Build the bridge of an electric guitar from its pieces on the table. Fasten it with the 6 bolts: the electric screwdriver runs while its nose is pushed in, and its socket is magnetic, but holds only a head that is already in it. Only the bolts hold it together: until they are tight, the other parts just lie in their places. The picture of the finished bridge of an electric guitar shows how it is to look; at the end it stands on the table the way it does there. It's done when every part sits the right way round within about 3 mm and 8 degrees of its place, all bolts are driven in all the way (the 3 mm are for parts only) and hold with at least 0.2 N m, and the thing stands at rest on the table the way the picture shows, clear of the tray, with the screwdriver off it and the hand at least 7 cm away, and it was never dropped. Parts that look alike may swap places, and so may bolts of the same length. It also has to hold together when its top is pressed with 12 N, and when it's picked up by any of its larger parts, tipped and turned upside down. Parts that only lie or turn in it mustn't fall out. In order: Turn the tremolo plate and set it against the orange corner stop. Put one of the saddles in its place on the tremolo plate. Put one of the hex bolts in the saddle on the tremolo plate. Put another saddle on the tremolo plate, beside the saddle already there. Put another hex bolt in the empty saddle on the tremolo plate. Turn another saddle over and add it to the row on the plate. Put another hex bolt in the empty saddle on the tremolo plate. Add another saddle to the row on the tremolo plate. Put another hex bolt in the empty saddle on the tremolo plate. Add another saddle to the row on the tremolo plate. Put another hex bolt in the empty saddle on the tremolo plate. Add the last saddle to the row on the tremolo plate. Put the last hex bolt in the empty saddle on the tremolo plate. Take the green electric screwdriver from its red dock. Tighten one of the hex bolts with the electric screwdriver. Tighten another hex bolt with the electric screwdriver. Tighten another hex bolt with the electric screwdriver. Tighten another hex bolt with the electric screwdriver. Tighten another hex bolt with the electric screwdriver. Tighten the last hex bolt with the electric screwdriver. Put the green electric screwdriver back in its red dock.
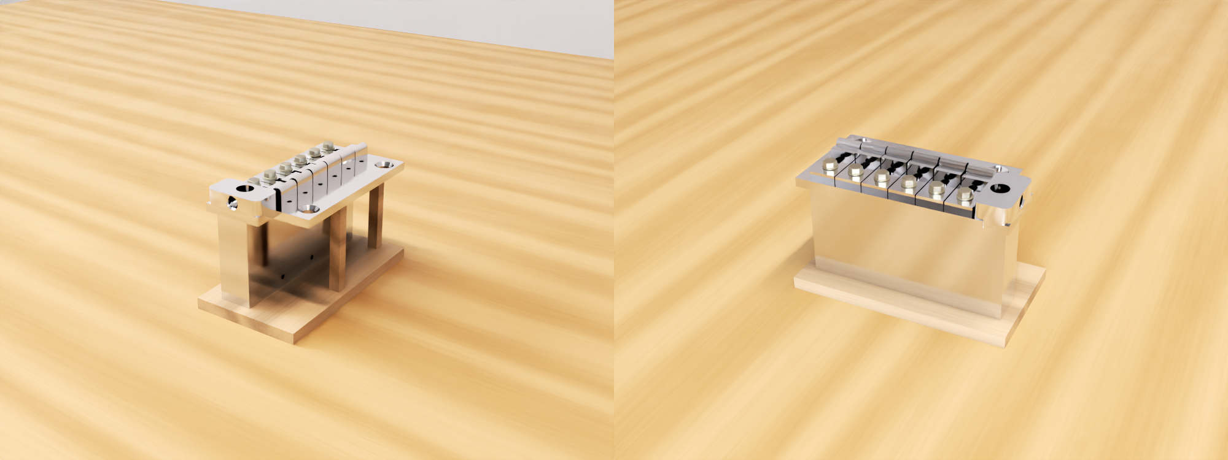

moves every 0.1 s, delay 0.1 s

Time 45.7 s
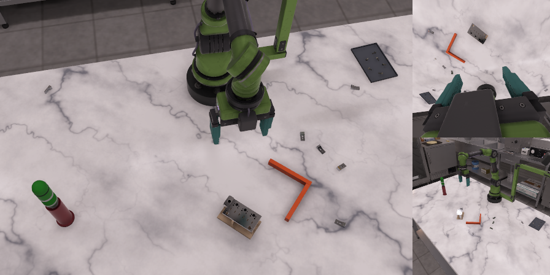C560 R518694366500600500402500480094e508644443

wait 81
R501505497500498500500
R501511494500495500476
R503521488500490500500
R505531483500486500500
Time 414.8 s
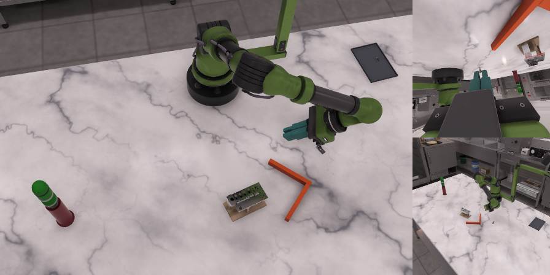C560 R552750397425566507491500400006e525679396

R459499468498472517500
R464499471497474515500e499488509
R471500474496477513500
R479500480496483509500
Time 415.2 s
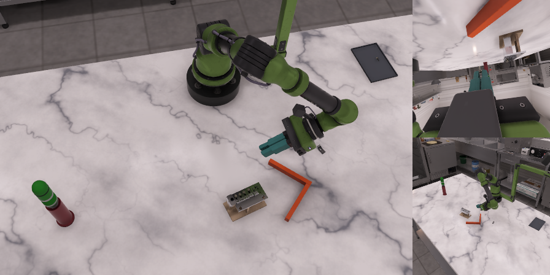C560 R536750384416547473530500405006e525673401

R487499486497489506500
R494499492499494503500
R498500498
R500500500
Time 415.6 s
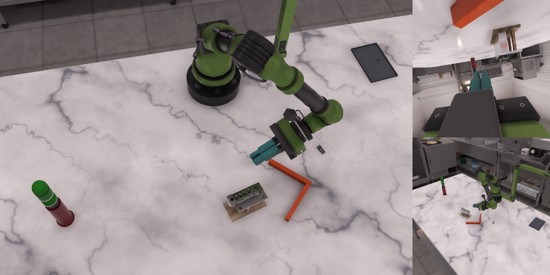C560 R530750379417539460544500410006e525671403

hold
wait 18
R499501496
R498502488
R497501479e495504495
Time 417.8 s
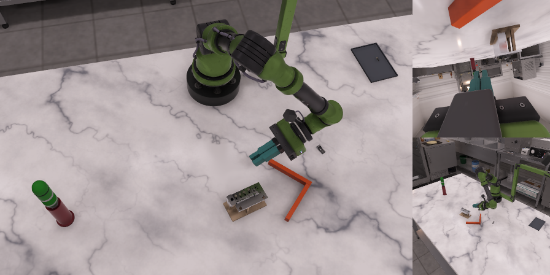C560 R530750378417539460544500410006e525671402

R496500471
R496501469
R497503472499499500500
R498505480
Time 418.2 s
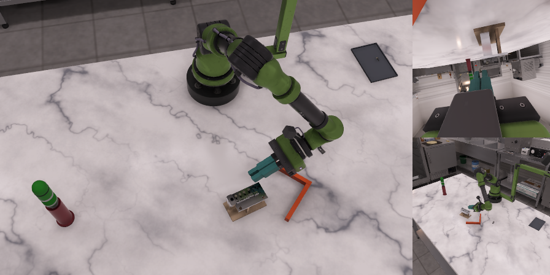C560 R529751366417539460543500410006e523673400

R499507490
R500507497
R500505499
R500503499499500502500
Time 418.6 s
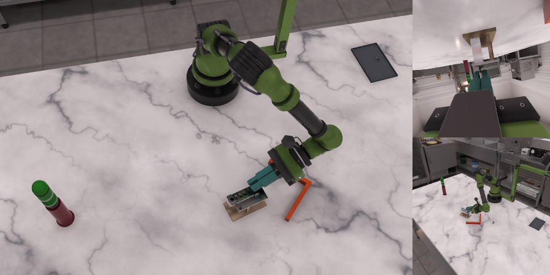C560 R529754362417539459544500410006e524675399

R499502499499500503500
R500501500498500504500
R500501500498500505500e507506498
R500501500497500506500
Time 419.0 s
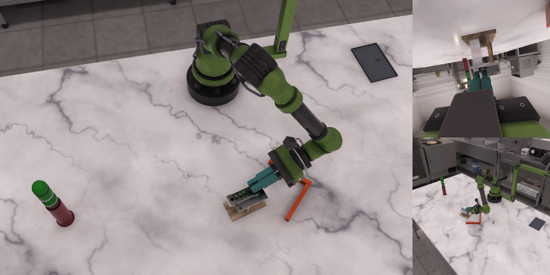C560 R528754361415533458544500410006e526677398

R501501501496500508500
R502500501495500510500
R502499502495500511500
R502500502495500510500
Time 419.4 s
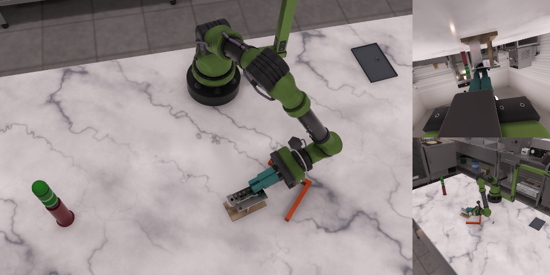C560 R529754362412520457544500410006e533680399

R502500502496500508500
R502500501498500505500
R501500500e508501504
hold
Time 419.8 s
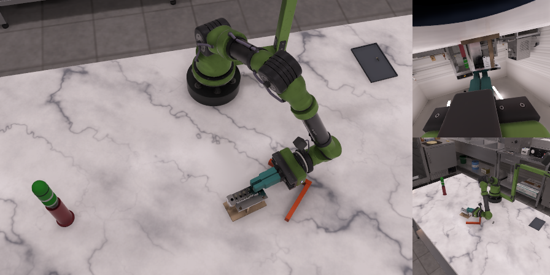C560 R530754362411508456544500410006e541684400

hold
hold
hold
hold
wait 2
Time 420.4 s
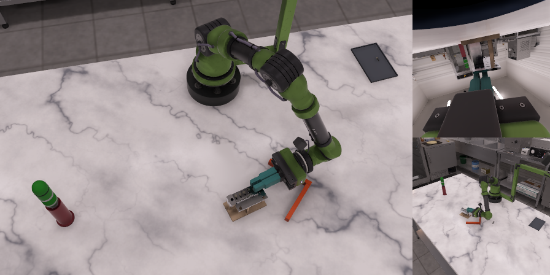C560 R530754362411509456544500410006e542684401

R500500501
hold
hold
hold
